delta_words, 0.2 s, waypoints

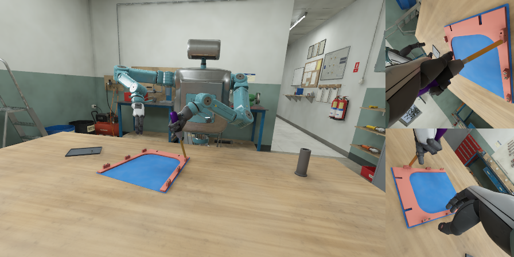R -254 230 857, 0 100 0, 18 0 -98, 40, tips 15 19 124, 21 74 125, 4 75 126. L -86 196 724, -35 43 -84, 79 -34 -50, 0, tips 65 -96 79, 21 -32 77, 6 -28 64. Base. Camera 353, 1 24 97, 100 -4 0

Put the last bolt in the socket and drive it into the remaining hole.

R right 0 tipaway 0 open 1t500500500i500500500m500500500 L right 4 up 16 near 2 tipaway 1 tipleft 4t499500501i501500492m499495494 B500500500
